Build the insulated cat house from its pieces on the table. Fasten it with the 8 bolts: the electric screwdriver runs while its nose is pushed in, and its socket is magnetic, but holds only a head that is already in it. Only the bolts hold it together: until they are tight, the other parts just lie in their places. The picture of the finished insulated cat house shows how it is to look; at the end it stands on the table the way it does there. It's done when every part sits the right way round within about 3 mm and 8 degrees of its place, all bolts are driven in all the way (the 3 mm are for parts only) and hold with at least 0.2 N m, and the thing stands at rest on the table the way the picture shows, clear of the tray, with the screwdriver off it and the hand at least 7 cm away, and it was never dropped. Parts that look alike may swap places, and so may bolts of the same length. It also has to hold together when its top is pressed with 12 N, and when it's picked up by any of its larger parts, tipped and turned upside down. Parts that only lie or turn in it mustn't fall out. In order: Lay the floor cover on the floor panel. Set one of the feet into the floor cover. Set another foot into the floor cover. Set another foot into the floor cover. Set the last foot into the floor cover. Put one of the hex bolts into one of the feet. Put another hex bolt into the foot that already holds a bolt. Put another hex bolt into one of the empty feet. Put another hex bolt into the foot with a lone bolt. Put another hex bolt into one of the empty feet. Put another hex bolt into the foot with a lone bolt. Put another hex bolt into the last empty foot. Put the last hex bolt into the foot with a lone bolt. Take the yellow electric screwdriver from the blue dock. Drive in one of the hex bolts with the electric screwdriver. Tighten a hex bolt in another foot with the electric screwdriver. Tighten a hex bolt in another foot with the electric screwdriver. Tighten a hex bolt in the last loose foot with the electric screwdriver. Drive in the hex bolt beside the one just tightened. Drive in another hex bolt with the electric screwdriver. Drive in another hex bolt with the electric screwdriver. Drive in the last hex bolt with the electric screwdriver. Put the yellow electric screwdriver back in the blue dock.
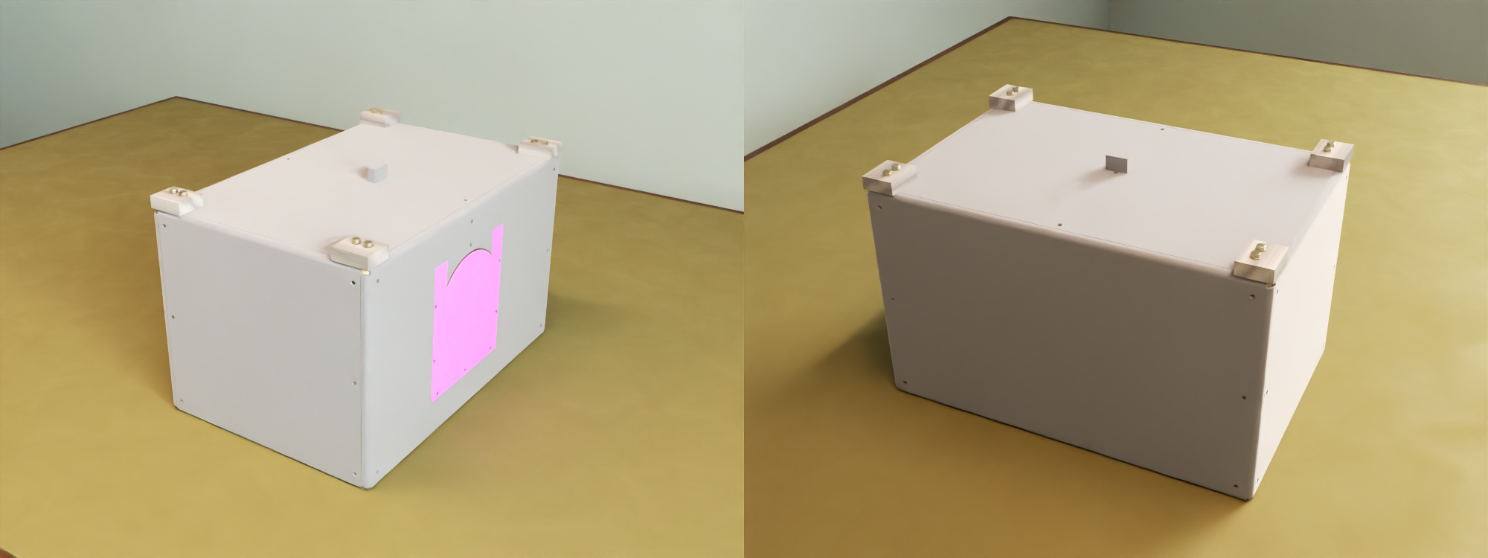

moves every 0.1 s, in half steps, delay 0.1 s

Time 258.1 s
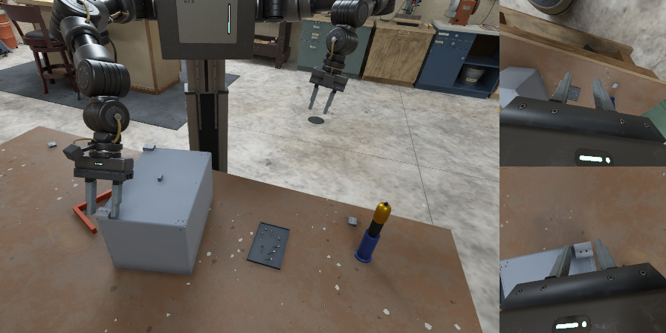C536 R422625365496586450400500508043e392541446 L561604471481597486594514469039e610525528

R502482501
R501474506
R497470513503500500500
R491468526506498499500
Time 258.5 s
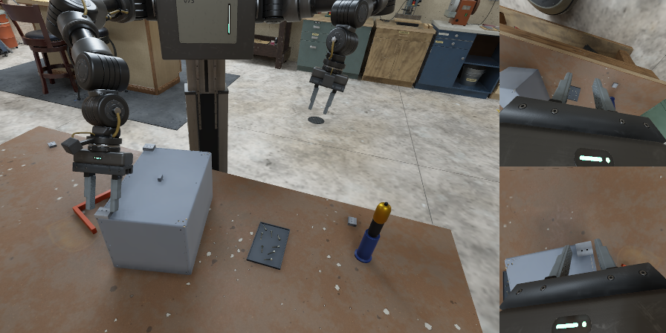C536 R422620366496587450400500507043e390537446 L561604471481597486594514469039e610525528

R486472545508494499500
R479474566513490497500
R472476586515488494500
R469480599518486494500
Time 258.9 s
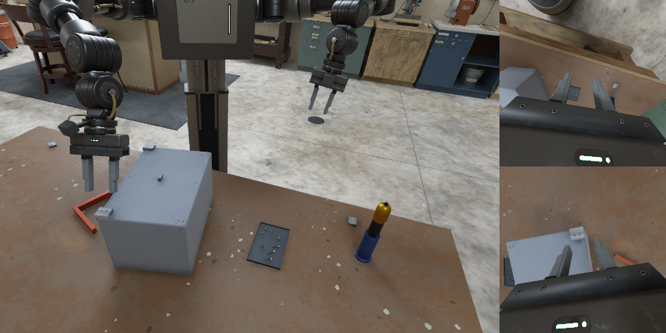C536 R418614379500590457400501501043e377530449 L561604471481597486594514469039e610525528

R467482605519484495500
R466482607521484494500e416470532
R466482607521484494500
R466482610519482493500
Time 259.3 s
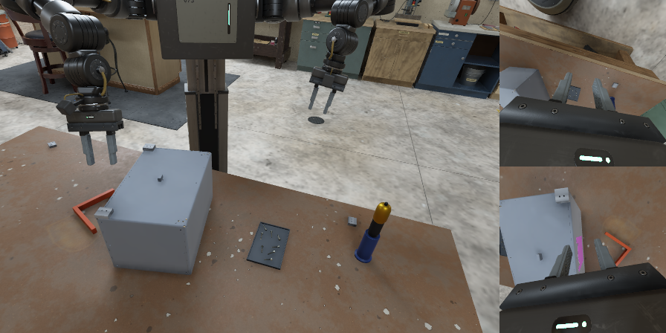C536 R411610400508595469401505491043e359524455 L561604471481597486594514469039e610524528

R467484608519482493500
R464484608519484493500
R466484607519484493500e429490550
R468484604518484491500
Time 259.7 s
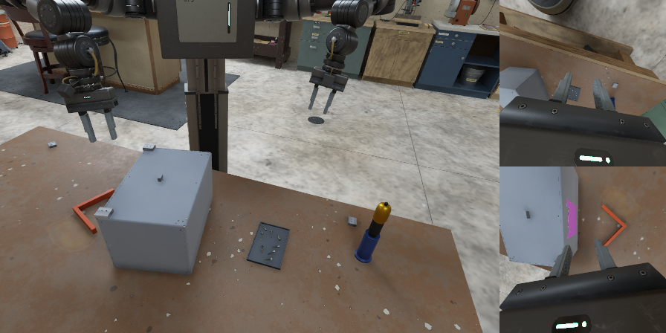C536 R404607422516597482403512480043e343522465 L560604471481597486594514469039e610524528

R473484592516486493500
R477486575514488493500
R483492551509492495500
R490496531507494498500
